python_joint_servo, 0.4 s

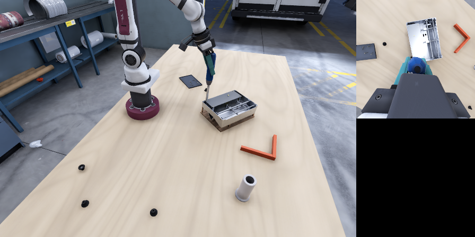R joints -9 -7 130 1 43 -41, 318 81 235, 32 17 -93, 51 -86 1, 29. Camera 400 -648 591, -23 71 -66, 95 30 0
arm.servo_j([-0.159, -0.117, 2.276, 0.011, 0.751, -0.714])
arm.gripper.move(0.029)

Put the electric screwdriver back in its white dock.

arm.servo_j([-0.146, -0.140, 2.245, -0.012, 0.810, -0.727])
arm.gripper.move(0.000)
